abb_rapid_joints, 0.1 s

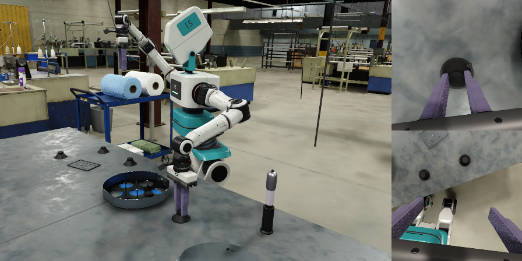R joints 142 29 -101 75 -48 115 -129, 405 -176 1262, 0 0 -100, 0 -100 0, 128. L joints 102 95 -120 80 -88 72 2, 312 647 795, 0 1 -100, 30 -95 -1, 30. Torso joints 334. Base. Camera 647 1671 1409, -34 -90 -27, -94 34 3
T_ROB_R: MoveAbsJ [142.4,28.6,-101.2,74.5,-48.2,115.3,-128.9], vmax, fine, tool0;
T_ROB_R: g_MoveTo 128.0;
T_ROB_L: MoveAbsJ [102.4,95.2,-120.5,79.6,-87.8,72.0,2.3], vmax, fine, tool0;
T_ROB_L: g_MoveTo 29.7;
Set_torso [334.3];
Set_base [0.0,0.0,0.0];

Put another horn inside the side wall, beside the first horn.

T_ROB_R: MoveAbsJ [142.4,28.7,-101.2,74.6,-48.2,115.3,-128.9], vmax, fine, tool0;
T_ROB_L: MoveAbsJ [102.6,95.7,-119.7,80.2,-88.3,73.0,2.5], vmax, fine, tool0;
T_ROB_L: g_MoveTo 21.7;
